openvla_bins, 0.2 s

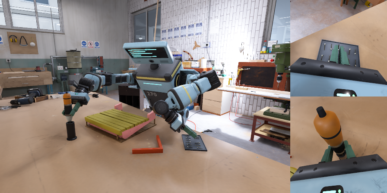R -377 81 812, -20 73 -65, -97 -5 24, 35. L 236 185 800, 78 63 0, -17 21 -96, 6. Base. Camera 1153, 0 -98 -22

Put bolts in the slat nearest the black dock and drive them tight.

127 96 122 128 128 128 0 107 105 130 131 125 141 1 128 128 128
